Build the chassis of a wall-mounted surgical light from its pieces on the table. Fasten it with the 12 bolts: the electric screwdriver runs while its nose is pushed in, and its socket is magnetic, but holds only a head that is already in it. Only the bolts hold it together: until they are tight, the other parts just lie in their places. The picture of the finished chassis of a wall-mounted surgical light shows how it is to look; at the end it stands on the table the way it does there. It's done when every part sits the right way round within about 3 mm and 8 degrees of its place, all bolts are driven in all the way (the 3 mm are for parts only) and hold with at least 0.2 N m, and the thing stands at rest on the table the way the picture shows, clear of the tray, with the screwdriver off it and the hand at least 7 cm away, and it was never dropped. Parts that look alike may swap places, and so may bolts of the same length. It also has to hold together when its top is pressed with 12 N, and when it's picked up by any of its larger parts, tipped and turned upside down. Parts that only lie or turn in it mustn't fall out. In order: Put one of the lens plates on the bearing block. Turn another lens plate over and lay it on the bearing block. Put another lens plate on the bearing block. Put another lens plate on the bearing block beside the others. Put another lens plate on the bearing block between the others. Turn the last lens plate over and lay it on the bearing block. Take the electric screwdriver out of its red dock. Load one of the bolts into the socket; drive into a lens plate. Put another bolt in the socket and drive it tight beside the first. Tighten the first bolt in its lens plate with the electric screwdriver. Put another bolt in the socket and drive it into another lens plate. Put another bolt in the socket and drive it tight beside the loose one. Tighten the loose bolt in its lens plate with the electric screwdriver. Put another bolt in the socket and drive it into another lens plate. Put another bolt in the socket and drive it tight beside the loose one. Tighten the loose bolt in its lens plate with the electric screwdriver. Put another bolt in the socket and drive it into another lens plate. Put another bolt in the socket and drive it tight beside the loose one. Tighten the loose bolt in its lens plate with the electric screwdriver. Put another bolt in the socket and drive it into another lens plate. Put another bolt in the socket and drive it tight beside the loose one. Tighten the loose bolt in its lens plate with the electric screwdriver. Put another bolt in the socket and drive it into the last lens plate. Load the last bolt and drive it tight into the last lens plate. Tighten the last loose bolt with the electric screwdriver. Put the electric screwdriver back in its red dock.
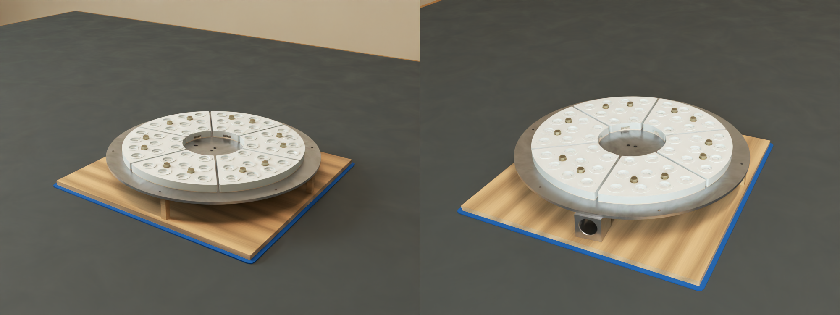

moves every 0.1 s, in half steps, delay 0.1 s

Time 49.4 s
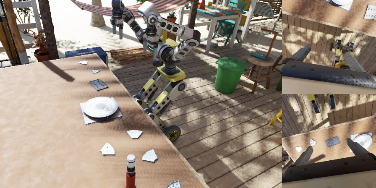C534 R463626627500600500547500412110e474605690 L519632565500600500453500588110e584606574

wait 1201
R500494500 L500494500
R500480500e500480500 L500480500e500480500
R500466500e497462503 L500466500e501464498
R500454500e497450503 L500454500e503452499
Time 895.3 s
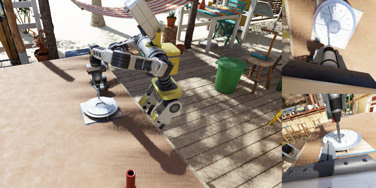C534 R442696562542512410409500458001e452668672 L438675546500600500411500455033e480607489

L500508500
hold
hold
hold
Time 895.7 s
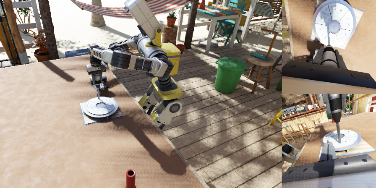C534 R442696562542512410409500458001e452668672 L438675546500600500411500455033e480607489

hold
hold
hold
hold
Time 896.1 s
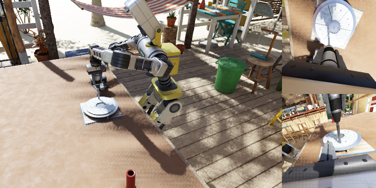C534 R442696562542512410409500458001e452668672 L438675546500600500411500455033e480607489

hold
L500508500
hold
hold
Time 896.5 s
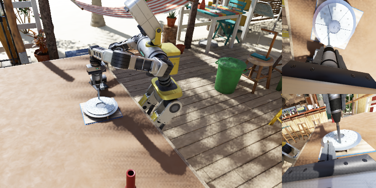C534 R442696562542512410409500458001e452668672 L438676546500600500411500455033e480607489

hold
hold
hold
hold
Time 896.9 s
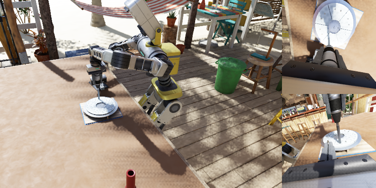C534 R442696562542512410409500458001e452668672 L438676546500600500411500455033e480607489

hold
hold
hold
hold
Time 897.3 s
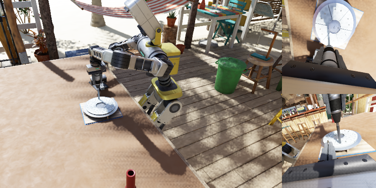C534 R442696562542512410409500458001e452668672 L438676546500600500411500455033e480607489

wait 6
L500502500
L500500500
L500500500
L498500499
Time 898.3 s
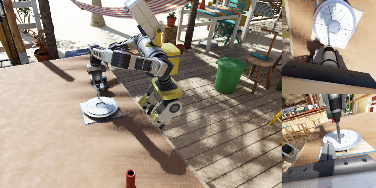C534 R442696562542512410409500458001e452668672 L438675546500600500411500455033e480607489

hold
hold
L500500500
hold
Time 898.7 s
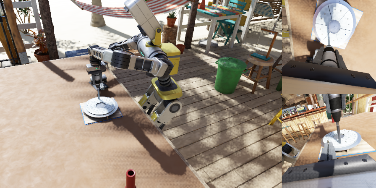C534 R442696562542512410409500458001e452668672 L438675546500600500411500455033e480607489

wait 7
L500498500
L500492500500502500500
L501486503500506500500
L502478505500512500500
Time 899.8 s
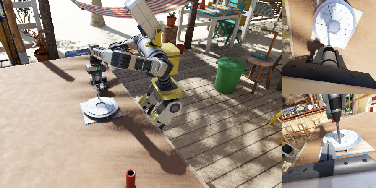C534 R442696562542512410409500458001e452668672 L438675546500600500410500456033e480607489

L503474510500520500500
L505474510500528500500
L508472514500538500500
L511468517500546500500e501488509
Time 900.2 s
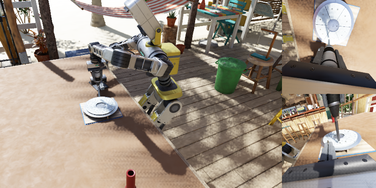C534 R442696562542512410409500458001e452668672 L439669548500600500404500473033e481605490

L509468521500552500500
L510468523500556500500
L511470521500556500500
L509470521500554500500
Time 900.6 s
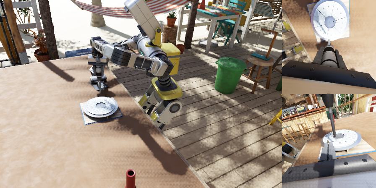C534 R442696562542512410409500458001e452668672 L441663553500600500401500513033e480604492

L507474522500550500500
L505482521500544500500
L503488520500534500500
L500492517500526500500
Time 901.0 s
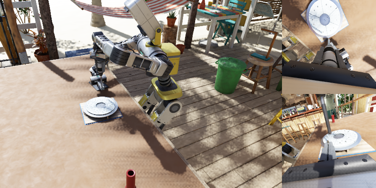C534 R442696562542512410409500458001e452668672 L442658557500600500412500547033e478604495

L499498515500518500500
L498500512502510501500
L496502509
L498502506e499496508
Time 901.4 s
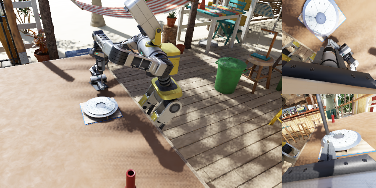C534 R442696562542512410409500458001e452668672 L442658560500600500418500557033e477605497

L499502502
L499498502500500500500
L500498500
hold
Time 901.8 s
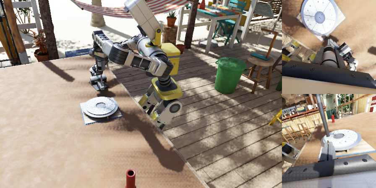C534 R442696562542512410409500458001e452668673 L442658561500600500418500557033e477604498

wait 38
L501500503
L500502504
L502506507
L501508509
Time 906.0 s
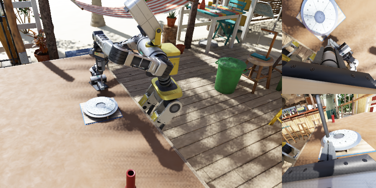C534 R442696562542512410409500458001e452668673 L442659562500600500418500557033e477604498

L501508509
L500506504
L501506503
L502506501
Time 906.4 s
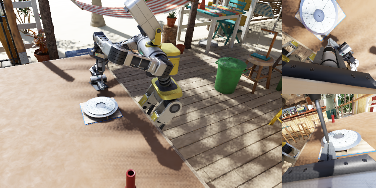C534 R442696562542512410409500458001e452668673 L442661563500600500418500557033e476605499

L502506501
R500498500 L500506500
L500508500
L500510500
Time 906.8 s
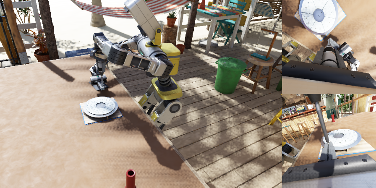C534 R442696562541513410409501458001e452668673 L442662563500600501418500557033e476606499

L500512500
L500512500
L500512500
hold
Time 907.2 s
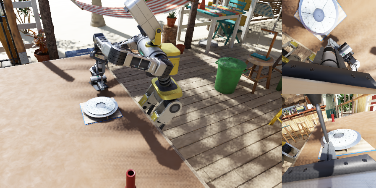C534 R442697562541513410409500458001e452668673 L442663563500600500418500557033e475606499

L500506500
L500502500
L502498501
L502498501
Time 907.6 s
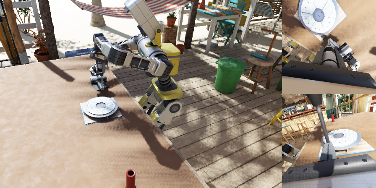C534 R442696562541513410409500458001e452668673 L442663563500600500418500557033e476606499

hold
L500502500
hold
hold
hold
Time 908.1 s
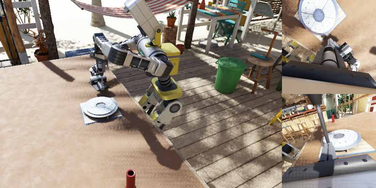C534 R442696562542513410409500458001e452668673 L442662563500600500418500557033e476606499

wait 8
R500498500500500500515
R500498500500500500507
R500500500
hold
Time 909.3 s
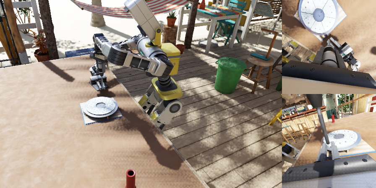C534 R442696562542513410409500458010e452668673 L442663563500600500418500557033e476606499

hold
R499502502
R497502507
R495504513503502499500 L501496496
R493506519508502497500 L503494493
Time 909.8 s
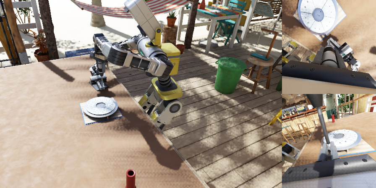C534 R442696563541513410409501458010e452667673 L442663563499600502418498557033e476606498

R494510528519504495500 L501496481
R493512536529506492500 L496496473
R496512537541510488500 L486498465
R499514540551514485500 L478502453
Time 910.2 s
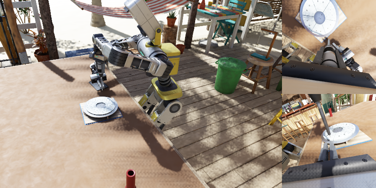C534 R441698570538530413408515465007e452659679 L441663558500600500418500557033e477607495

R501514543561520485500 L470506439
R504516545569526482500e487412512 L462508432
R504516545570532484500 L458512430
R504514545567536487500 L460516437
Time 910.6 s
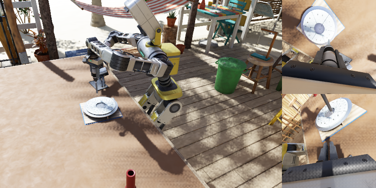C534 R441702580529565430407536496007e450642682 L433665543500600501418500557033e480610488

R502512546566540491500 L464518448
R501512548566544495500 L472516457
R501512548565546499500 L479514466
R501514548559548502500 L485512477
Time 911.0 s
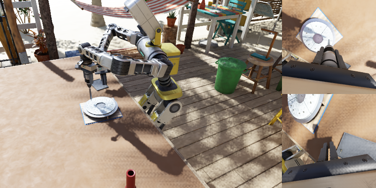C534 R442705590514592462415531542007e446628677 L426669533500600501418500557033e480614485

R501514543554546506500 L492508488
R501514537545538507500e474468449 L497504497
R502514529534530507500
R503512520526522506500 L502500501
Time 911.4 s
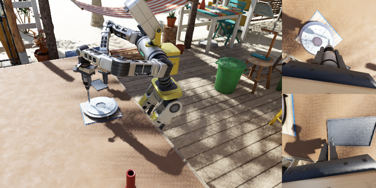C534 R442708599502600492431507572007e441621668 L425670532500600500418500557033e480615485

R501510513516514504500
R502510507507508503500
R501508503
R502504501
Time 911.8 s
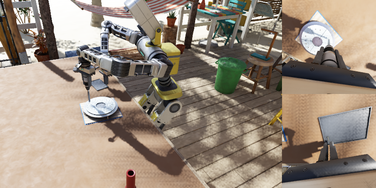C534 R442710600500600500436500577007e440621664 L425671532500600500418500557033e480615485

hold
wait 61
R498502499
R498504499 L501500503
R496508499 L502502505
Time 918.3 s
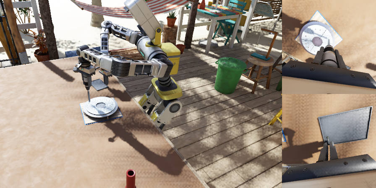C534 R442710600500600500436500577007e440622664 L425671532500600500418500557033e480615485

R496510499500502500500e498514499 L504502506
R494510498 L503502503e501494503
R494512498e497520501 L502502501
R496512499 L500502500
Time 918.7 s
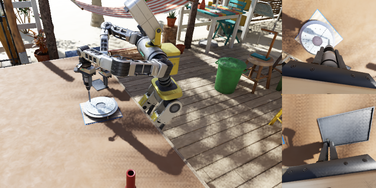C534 R441713600500600500437500578007e439625664 L426671533500600500418500557033e480614485

R498512499 L501504498
R500510500 L501504498
R500508500 L500502500
L500502500
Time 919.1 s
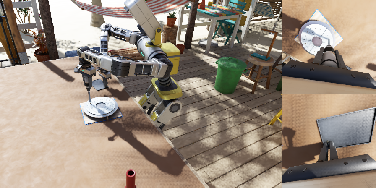C534 R440715600500600500437500578007e439627664 L426673532500600500418500557033e480615485

R500502500
R500502500 L502502501
R500504500500500500493 L502502501
L500502500
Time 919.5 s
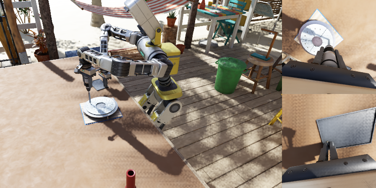C534 R440715600500600500437500578001e439627664 L426673533500600500418500557033e480615485

R500504500 L500504500
L500504500
L500504500
L500508500
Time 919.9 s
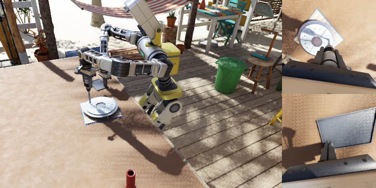C534 R440715600500600500437500578001e439627664 L426674533500600500418500557033e480615484

L500510500
hold
L500508500
hold
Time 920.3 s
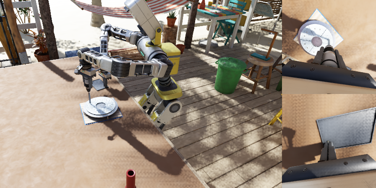C534 R440715600500600500437500578001e439627664 L426674533500600500418500557033e480615484

hold
hold
hold
hold
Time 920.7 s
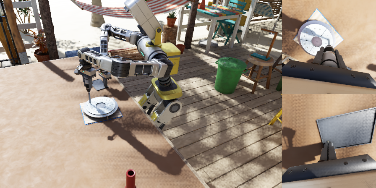C534 R440715600500600500437500578001e439627664 L426674533500600500418500557033e480616484

hold
hold
hold
hold
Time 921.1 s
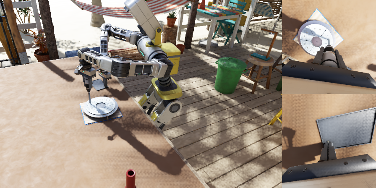C534 R440715600500600500437500578001e439627664 L426674533500600500418500557033e480616484

hold
hold
hold
hold
